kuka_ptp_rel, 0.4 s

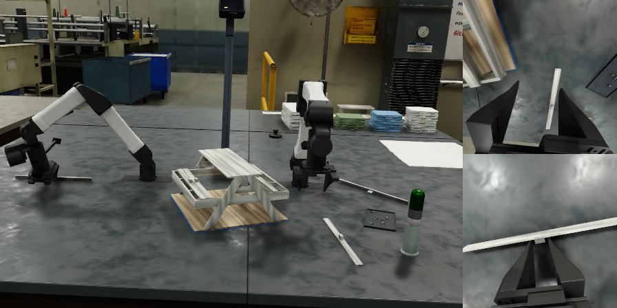R joints -61 37 88 67 112 -60, 140 -650 16, -42 -1 -91, -2 100 0, 30. L joints 1 25 76 79 90 1, 398 295 111, -1 1 -100, 1 100 1, 75. Camera 1751 82 589, -96 -3 -27, -4 100 3

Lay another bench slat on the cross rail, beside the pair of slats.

R: PTP_REL {A1 -0.05, A2 0.11, A3 0.49, A4 -0.41, A5 0.12, A6 -0.38}
R: GRIP(26.5)
